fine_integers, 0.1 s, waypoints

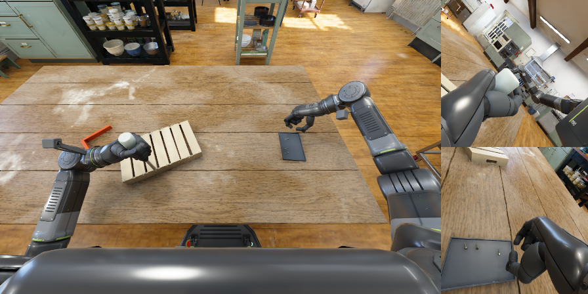R 510 -318 820, -15 9 -99, 50 87 0, 4, tips 17 33 106, 18 61 108, 6 43 74, -10 40 66, -21 39 60. L 293 198 975, -50 -87 6, -86 48 -16, 0, tips 35 -63 103, 20 -37 69, 5 -35 69, -9 -31 65, -21 -30 63. Base. Head 0 53. Camera 102 0 1323, 53 0 -85, 0 -100 0
50987,-31796,81992,-7631,-28756,-715,426,1746,3299,10603,1834,6110,10807,646,4340,7414,-1017,4016,6578,-2150,3881,5980,29283,19827,97475,6866,-14350,9564,0,3492,-6345,10270,1988,-3668,6894,546,-3500,6888,-890,-3107,6457,-2131,-2973,6304,0,0,0,12,9308

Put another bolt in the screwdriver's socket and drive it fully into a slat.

51062,-31744,81890,-7649,-28674,-710,384,1751,3279,10607,1832,6118,10803,644,4340,7424,-1016,4031,6544,-2150,3872,5999,29254,19886,97419,6796,-14216,9566,0,3390,-6622,10189,2066,-4557,5509,542,-4684,5980,-1011,-4385,5384,-2168,-4132,4661,-3,-8,0,44,9308
